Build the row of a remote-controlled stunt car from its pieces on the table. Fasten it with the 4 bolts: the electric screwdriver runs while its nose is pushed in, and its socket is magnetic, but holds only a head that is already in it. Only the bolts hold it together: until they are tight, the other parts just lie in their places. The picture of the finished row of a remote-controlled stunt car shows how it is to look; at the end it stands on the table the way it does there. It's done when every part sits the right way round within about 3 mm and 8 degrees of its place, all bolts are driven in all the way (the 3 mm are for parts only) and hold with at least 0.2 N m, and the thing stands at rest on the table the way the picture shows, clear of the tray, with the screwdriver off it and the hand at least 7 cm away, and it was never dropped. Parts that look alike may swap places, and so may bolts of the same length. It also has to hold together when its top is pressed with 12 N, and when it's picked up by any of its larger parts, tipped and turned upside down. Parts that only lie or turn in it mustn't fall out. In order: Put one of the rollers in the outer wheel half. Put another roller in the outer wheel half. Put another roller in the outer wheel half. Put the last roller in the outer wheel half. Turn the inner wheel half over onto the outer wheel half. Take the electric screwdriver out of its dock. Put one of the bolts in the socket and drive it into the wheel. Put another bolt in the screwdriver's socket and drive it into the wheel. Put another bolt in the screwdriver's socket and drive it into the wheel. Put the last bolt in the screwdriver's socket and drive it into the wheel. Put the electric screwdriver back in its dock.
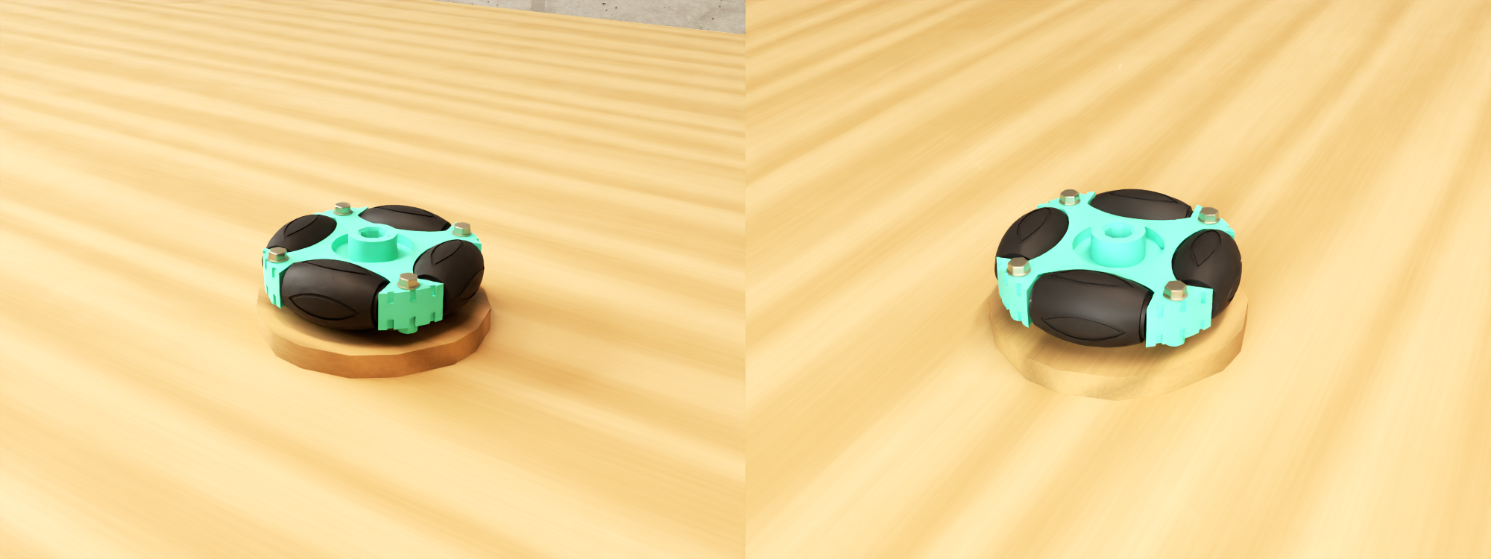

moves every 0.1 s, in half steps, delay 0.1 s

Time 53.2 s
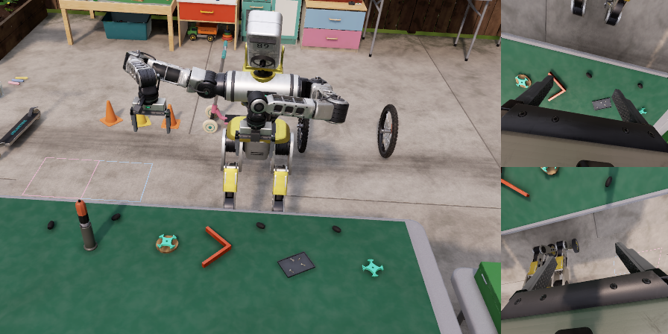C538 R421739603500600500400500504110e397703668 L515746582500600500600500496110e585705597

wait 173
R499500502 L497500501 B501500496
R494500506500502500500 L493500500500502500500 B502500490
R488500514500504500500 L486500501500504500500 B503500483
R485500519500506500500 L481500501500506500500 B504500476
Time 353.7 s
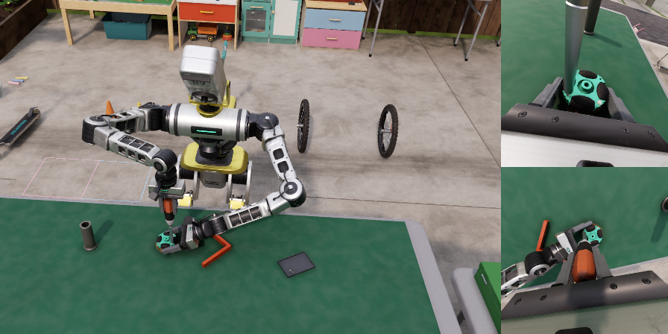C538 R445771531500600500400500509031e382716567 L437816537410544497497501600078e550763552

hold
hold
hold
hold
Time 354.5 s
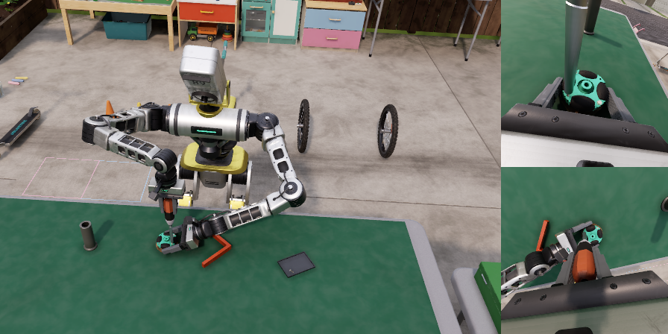C538 R445771531500600500400500509031e382716567 L437816537410544497497501600078e550763552

R500502500
R500496500
R501494498
R501494498
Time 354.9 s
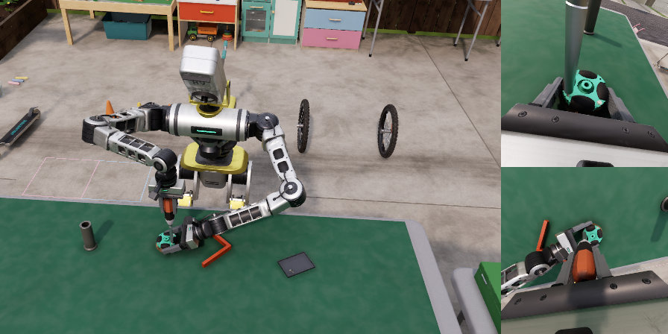C538 R445771531500600500400500509031e382716567 L437816537410544497497501600078e550763552

hold
R500502500
R500506500e502496501
R500506500
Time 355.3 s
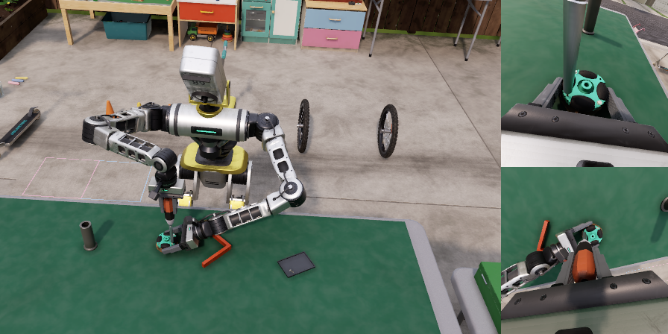C538 R445770530500600500400500509031e382716567 L437816537410544497497501600078e550763552

R500506500
hold
hold
hold
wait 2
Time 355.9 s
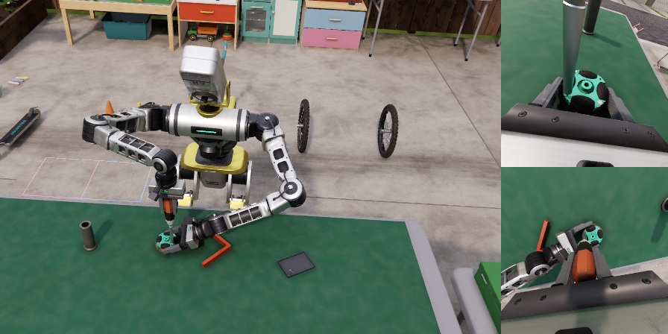C538 R445771530500600500400500509031e383715567 L437816537410544497497501600078e550763552

hold
hold
hold
hold
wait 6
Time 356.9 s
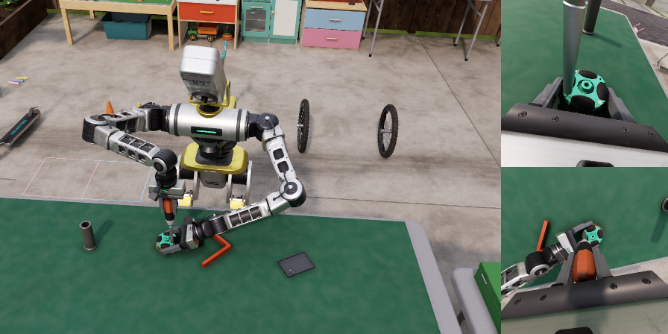C538 R445771530500600500400500509031e383715567 L437816537410544497497501600078e550763552

R500502500
R498496499
R497494501
hold
R501498503
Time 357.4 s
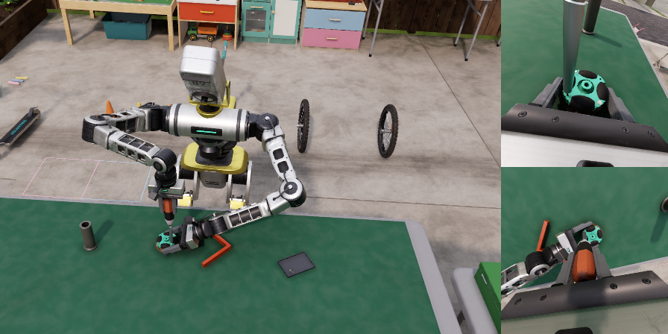C538 R444770530500600500400500509031e382715568 L437816537410544497497501600078e550763552

R502502501
R500506500
R497506501
R497508501
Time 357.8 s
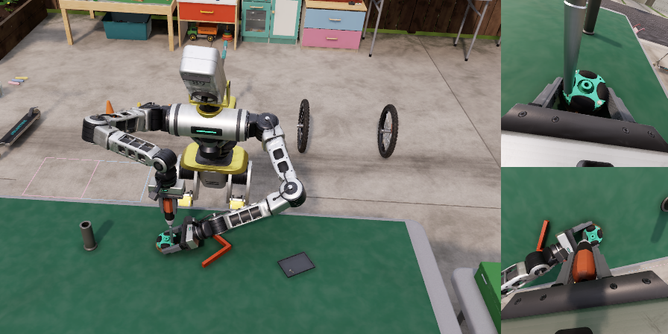C538 R445771530501600500400501509031e382715568 L437816537410544497497501600078e550763552

hold
hold
hold
hold
hold
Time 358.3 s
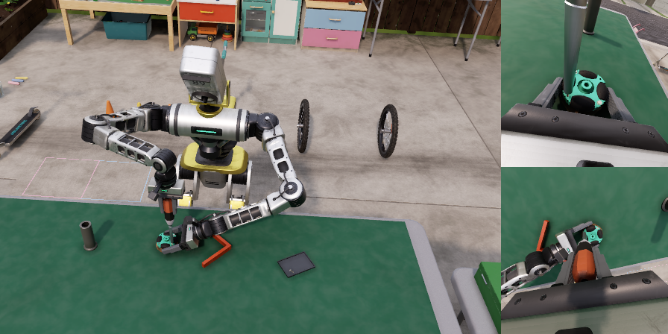C538 R444771530501600500400501509031e382715568 L437816537410544497497501600078e550763552

hold
hold
hold
hold
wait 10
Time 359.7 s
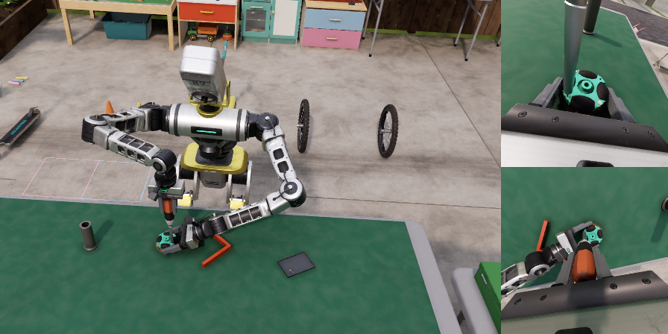C538 R444771530501600500400501509031e382715568 L437816537410544497497501600078e550763552

R498504499
R498496499
R498494499
hold
hold
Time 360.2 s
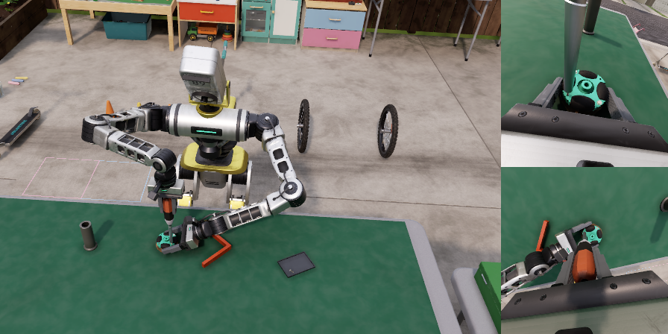C538 R444770530500600500400500509031e382715568 L437816537410544497497501600078e550763552

R500502500
R500504500
R500506500
R501506503
hold
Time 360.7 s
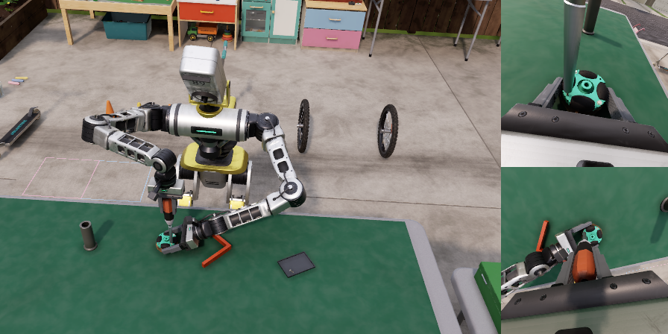C538 R444771530500600500400500509031e382715568 L437816537410544497497501600078e550763552

hold
hold
R500498500
hold
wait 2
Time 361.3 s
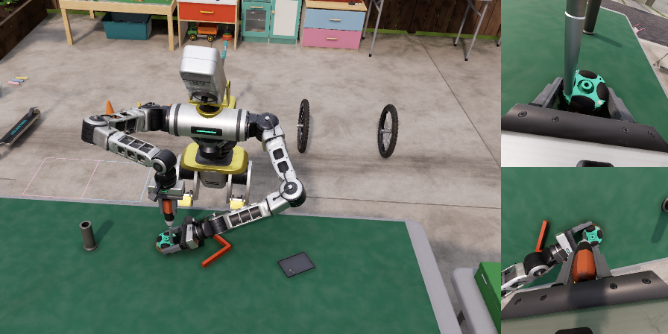C538 R444772530501600500400501509031e382716568 L437816537410544497497501600078e550763552

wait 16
R500500500
R500504500
R501504498
R503502499
hold
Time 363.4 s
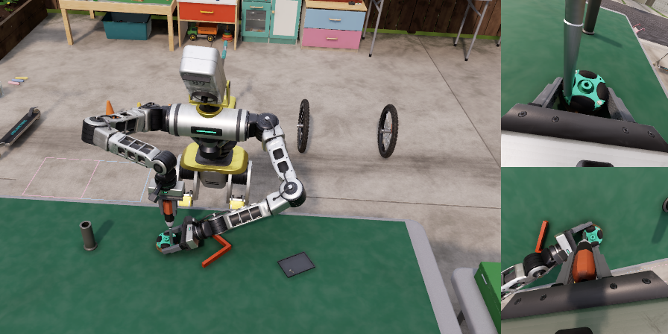C538 R444772530500600500400500509031e382716567 L437816537410544497497501600078e550763552

hold
R500502500
R500504500
R500506500
hold
R500506500
hold
R500506500
hold
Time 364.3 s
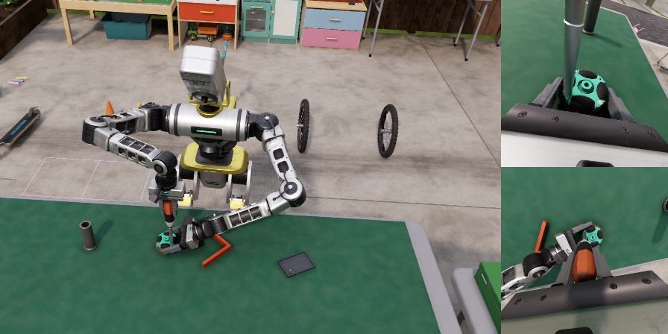C538 R445773530500600500400500509031e382716567 L437816537410544497497501600078e550763552

R499508502
hold
hold
R498506499
hold
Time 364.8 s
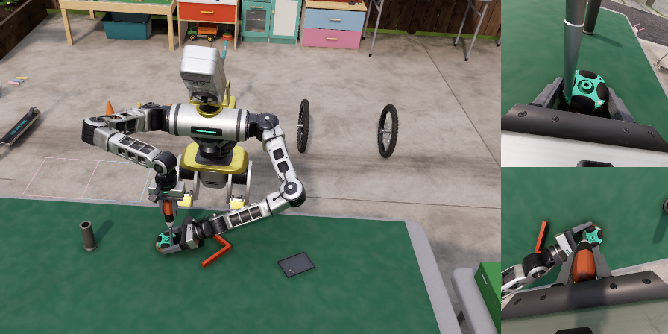C538 R444773530500600500400500509031e382716567 L437816537410544497497501600078e550763552

hold
hold
R499506502
hold
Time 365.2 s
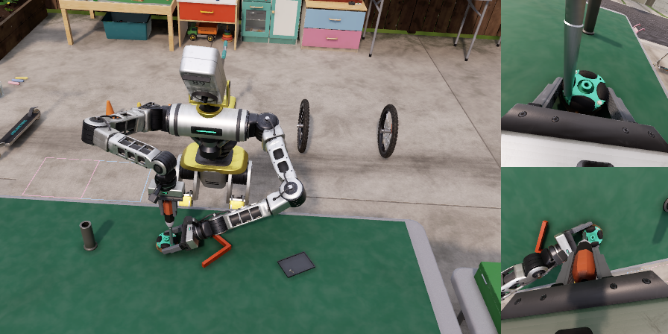C538 R444773530501600500400501509031e382716567 L437816537410544497497501600078e550763552

hold
R502506501
hold
hold
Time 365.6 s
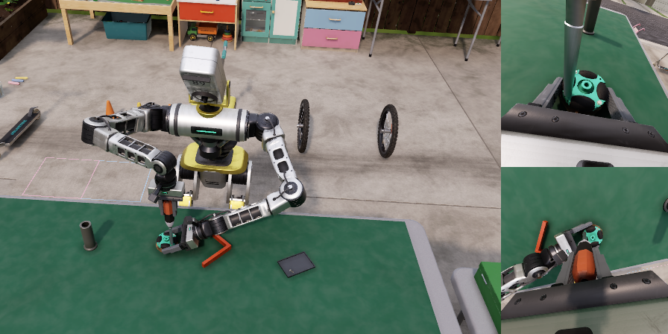C538 R444773530500600500400501509031e382716567 L437816537410544497497501600078e550763552

R499506502
hold
hold
hold
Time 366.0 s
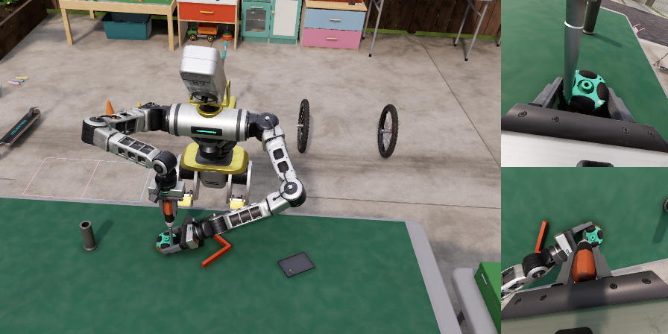C538 R444773531500600499400500509031e382716567 L437816537410544497497501600078e550763552

hold
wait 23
R500508500
hold
R499508502
